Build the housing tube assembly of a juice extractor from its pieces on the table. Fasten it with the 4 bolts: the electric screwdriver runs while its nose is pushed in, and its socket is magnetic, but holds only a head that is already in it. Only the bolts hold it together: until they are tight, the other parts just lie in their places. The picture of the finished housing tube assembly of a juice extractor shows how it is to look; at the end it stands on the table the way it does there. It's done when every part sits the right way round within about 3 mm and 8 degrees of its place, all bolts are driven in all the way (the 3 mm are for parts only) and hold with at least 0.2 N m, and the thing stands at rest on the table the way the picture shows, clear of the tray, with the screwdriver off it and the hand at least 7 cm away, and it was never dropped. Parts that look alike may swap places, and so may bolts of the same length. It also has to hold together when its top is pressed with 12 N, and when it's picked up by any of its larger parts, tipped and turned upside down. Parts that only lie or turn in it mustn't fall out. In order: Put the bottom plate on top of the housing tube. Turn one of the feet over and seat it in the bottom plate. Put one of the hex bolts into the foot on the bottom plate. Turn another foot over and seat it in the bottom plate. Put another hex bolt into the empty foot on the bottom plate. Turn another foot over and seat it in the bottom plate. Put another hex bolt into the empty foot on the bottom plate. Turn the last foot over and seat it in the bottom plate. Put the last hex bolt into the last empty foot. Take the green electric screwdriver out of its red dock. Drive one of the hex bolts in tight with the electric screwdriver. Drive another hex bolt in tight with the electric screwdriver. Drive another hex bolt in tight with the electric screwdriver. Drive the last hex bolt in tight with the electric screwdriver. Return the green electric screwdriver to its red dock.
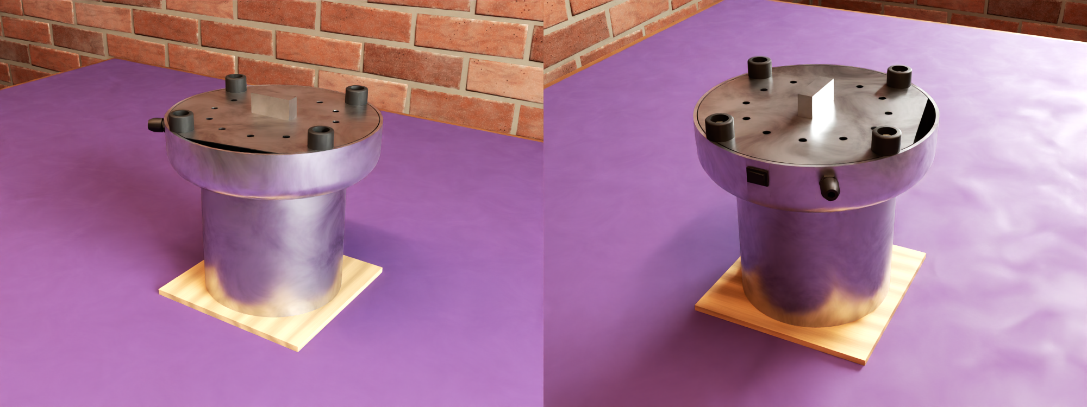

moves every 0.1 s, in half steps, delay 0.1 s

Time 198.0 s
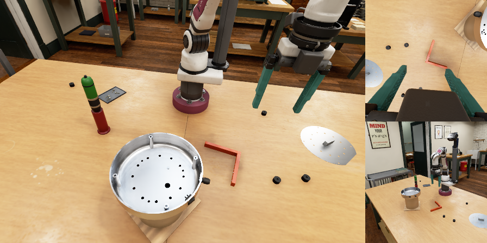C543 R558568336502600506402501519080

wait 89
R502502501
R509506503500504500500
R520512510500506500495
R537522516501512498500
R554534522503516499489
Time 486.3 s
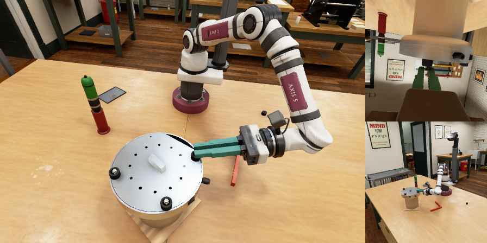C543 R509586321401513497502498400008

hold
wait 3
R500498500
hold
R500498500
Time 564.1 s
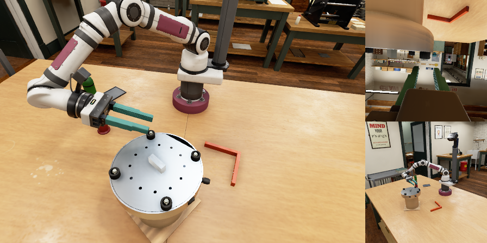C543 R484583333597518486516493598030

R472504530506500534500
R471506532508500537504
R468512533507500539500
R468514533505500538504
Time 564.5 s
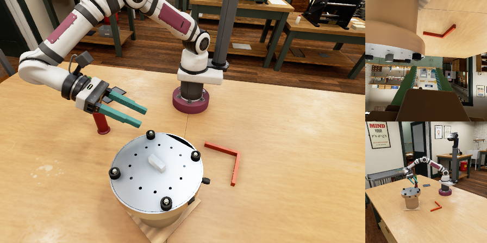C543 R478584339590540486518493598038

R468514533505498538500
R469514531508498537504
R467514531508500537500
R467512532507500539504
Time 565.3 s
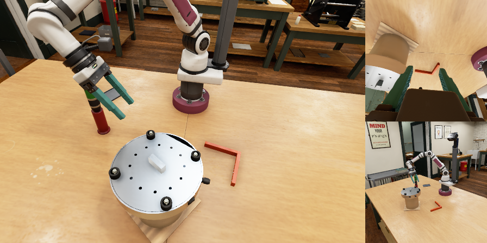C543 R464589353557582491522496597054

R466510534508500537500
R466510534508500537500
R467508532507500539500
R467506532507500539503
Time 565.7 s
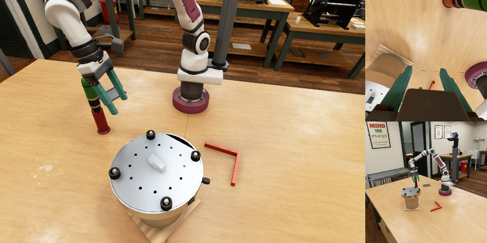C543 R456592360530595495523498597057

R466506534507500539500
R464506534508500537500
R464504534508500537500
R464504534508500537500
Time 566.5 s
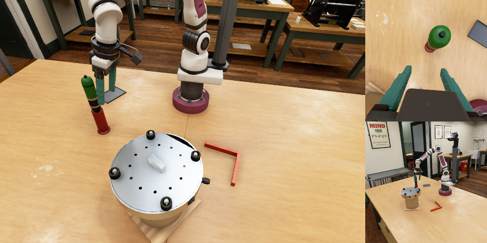C543 R442594373480598502524502597060

R486502514504502517500
R490500509503502510500
R494500504500500504500
hold
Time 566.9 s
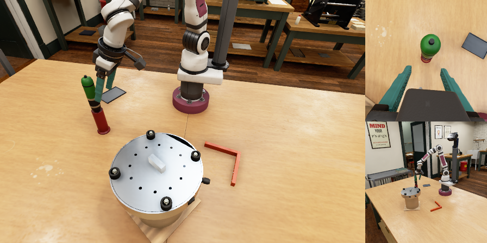C543 R439594377468595505524503597060

hold
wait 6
R497504501
R490508503
R481516506
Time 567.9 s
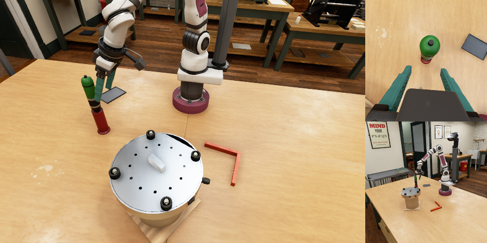C543 R438594377467594505524503597060

R472522507
R465528508
R460532509
R461530507
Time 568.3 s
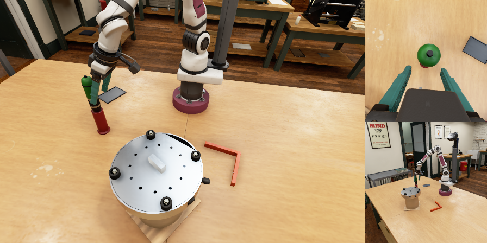C543 R432599378467594505524503597060

R466526506
R476518506
R486512503
R493506502
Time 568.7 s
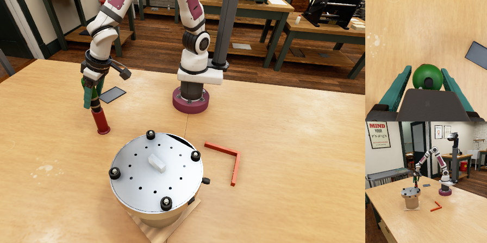C543 R426604380467594505524503597060

hold
hold
hold
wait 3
R500500500500500500460
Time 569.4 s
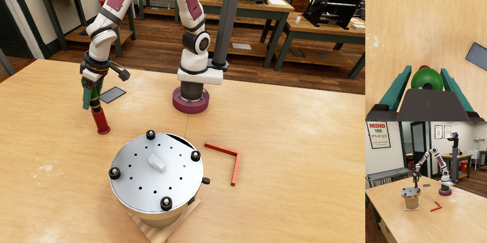C543 R425605380467594505524504597060

R500500500500500500460
R500500500500500500460
R500500500500500500460
R500500500500500500490
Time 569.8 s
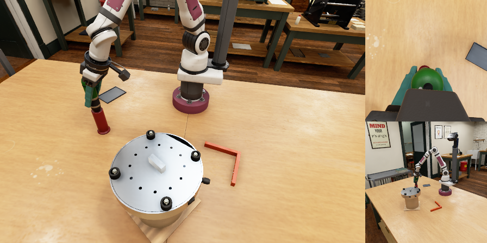C543 R425605380467594504523504597035

R500500500500500500490
R500500500500500500490
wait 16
R500492500
R500482500
R500464500
R500446500
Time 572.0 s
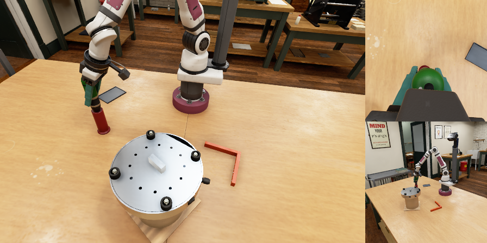C543 R425603380467594504524504597035

R500430500
R499424502
R500422500
R501424496
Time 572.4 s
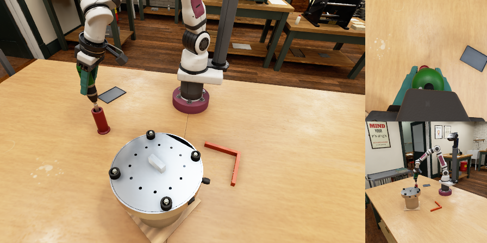C543 R425591380467594504523504597035

R506430485502494501500
R510438474502488501500
R518448458500478500500
R525456445500472500500
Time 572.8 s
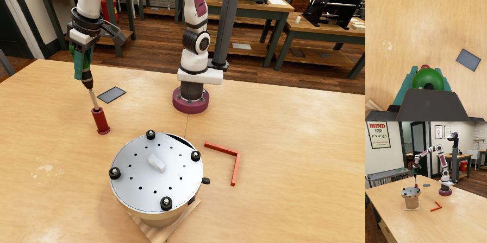C543 R427575376467594503518503598035

R531466433500466500500
R534472425498464499500
R535474423498462499500
R535474423498460499500
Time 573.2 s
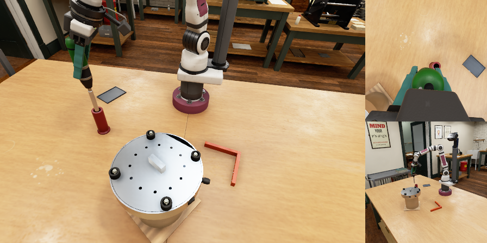C543 R434569362467594495494503600035

R539474425498460499500
R539474425498460499500
R540472421498460499500
R540472421500462500500
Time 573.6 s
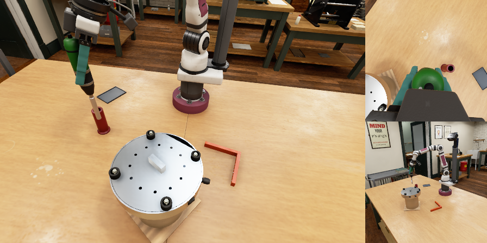C543 R443563347470594486467503594035

R540474421497462501500
R541476424497460501500
R541474424498460499500
R541472424498460499500
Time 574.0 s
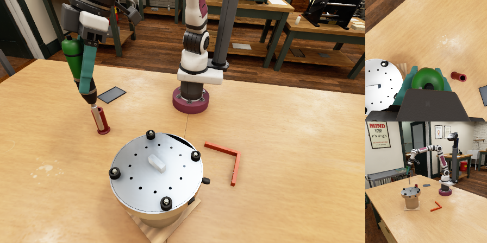C543 R452558332474594479443503582035

R539472423498460499500
R539474423497460501500
R541474424497462501500
R541474425497462501500
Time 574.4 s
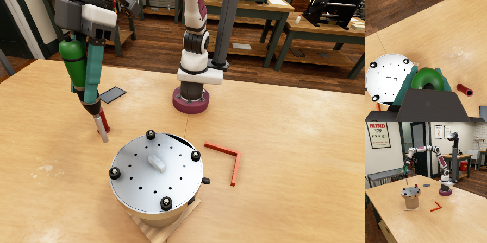C543 R460554318481594474425503566035

R536476432498466499500
R528482442498470499500
R520486458498478499500
R514490475497486501500
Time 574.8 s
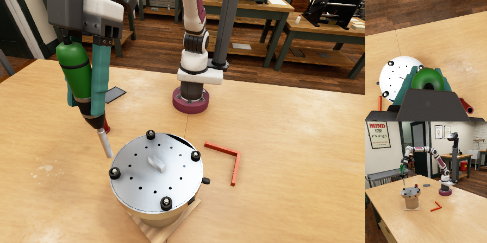C543 R467549305488594470411503546035

R507494488
hold
hold
hold
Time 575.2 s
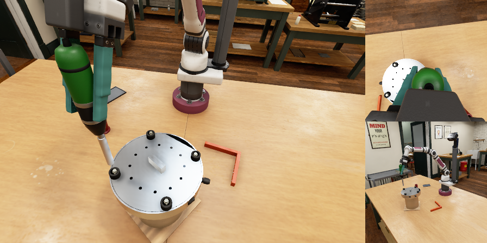C543 R469548302489594468408503540035

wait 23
R502498501
R503502503
R504508506497500501500
R505518508496500505500
R509522510495500507500
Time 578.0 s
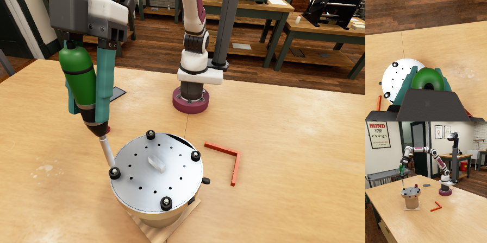C543 R470550302488594467409503540035

R507524509496500505500
R505520508497500503500
R502512505
R503506503
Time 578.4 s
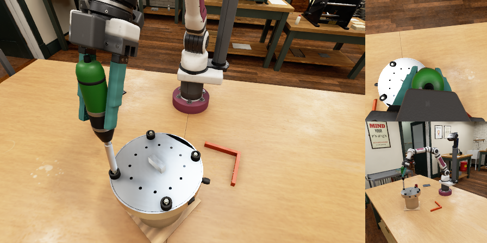C543 R471555304485592464408501540035

R501500503500500500500
R500498500
hold
R500498500
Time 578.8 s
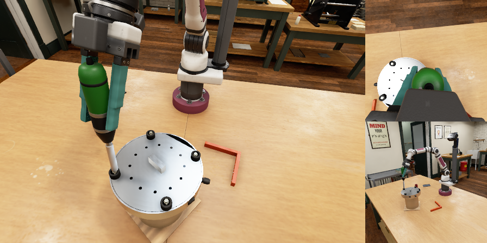C543 R471555304485592464408501540035

hold
R500502500
R501508498
R501510498
R502512501
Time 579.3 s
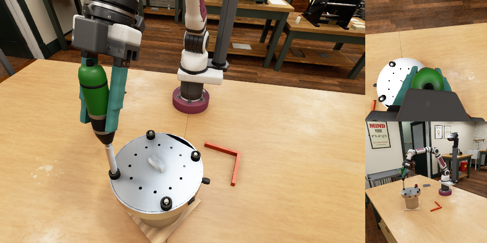C543 R471556304484591463408500540035

R501512503
R501512503
R501514503
R501514503
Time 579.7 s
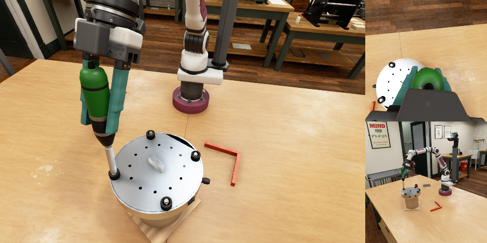C543 R471556304484591462408501540035

hold
hold
R501514503
hold
hold
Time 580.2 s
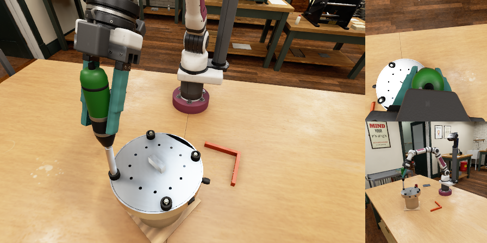C543 R471557303484591461408501540035

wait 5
R500514496510500497500
R499514491514500497500
R499514487516500497500
R497512486513500499500
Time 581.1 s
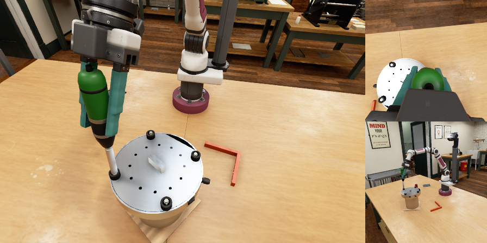C543 R471557303485593465408500540035

R497510484510500495500
R497510486508500496500
hold
R498508495501500498500
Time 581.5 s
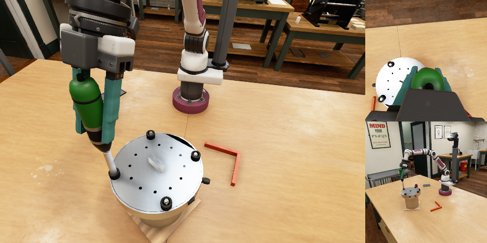C543 R470558300486595473408497540035

hold
hold
hold
hold
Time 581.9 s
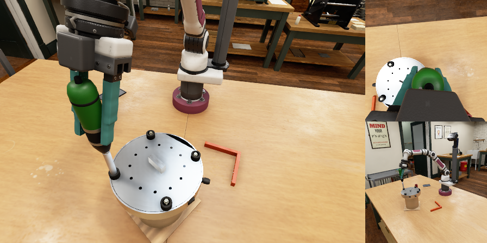C543 R470558300486596474408497540035

R501506498
hold
hold
R498506499496500499500
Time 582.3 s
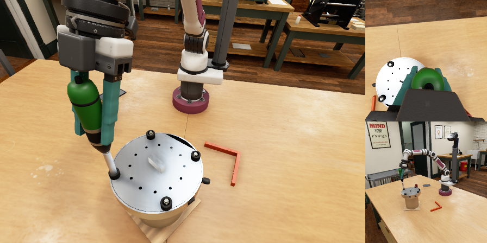C543 R470558300486596474408497540035

R497506503495500496500
R495506507493502495500
R495506507493502497500
R495506507493500497500
